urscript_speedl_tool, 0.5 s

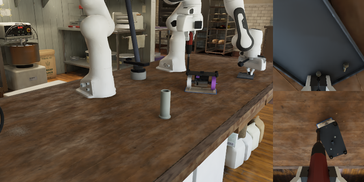R 264 117 1232, 0 100 0, 66 0 75, 27. L 757 381 1588, 0 100 0, -38 0 92, 2. Camera 396, 0 30 95, 100 0 0

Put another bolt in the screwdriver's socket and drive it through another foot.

speedl(in_tool([-0.001, -0.005, 0.000, 0.00, 0.00, 0.00]), a=5) # right
rq_move(255) # right
speedl(in_tool([0.001, -0.001, 0.001, 0.00, 0.00, 0.00]), a=5) # left
rq_move(242) # left
